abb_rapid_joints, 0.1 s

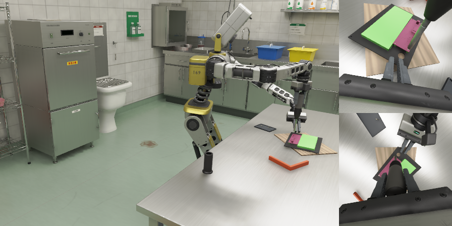R joints 90 21 -84 71 -92 96 -78, 535 -102 977, 0 0 -100, 79 62 0, 38. L joints 60 8 -78 40 -60 49 -81, 559 -58 788, 6 -79 -61, -100 -8 1, 10. Torso joints 402. Base. Camera 254 -1911 1443, -25 92 -31, 96 27 2
T_ROB_R: MoveAbsJ [90.1,20.6,-84.2,70.7,-91.9,95.8,-78.2], vmax, fine, tool0;
T_ROB_R: g_MoveTo 37.5;
T_ROB_L: MoveAbsJ [60.2,7.5,-78.3,40.3,-60.3,49.5,-80.6], vmax, fine, tool0;
T_ROB_L: g_MoveTo 9.5;
Set_torso [402.2];
Set_base [0.0,0.0,0.0];

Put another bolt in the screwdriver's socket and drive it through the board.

T_ROB_R: MoveAbsJ [90.3,21.0,-84.1,71.1,-91.8,95.9,-78.2], vmax, fine, tool0;
T_ROB_R: g_MoveTo 27.6;
T_ROB_L: MoveAbsJ [61.0,8.2,-78.7,42.1,-60.7,49.2,-78.7], vmax, fine, tool0;
T_ROB_L: g_MoveTo 9.8;
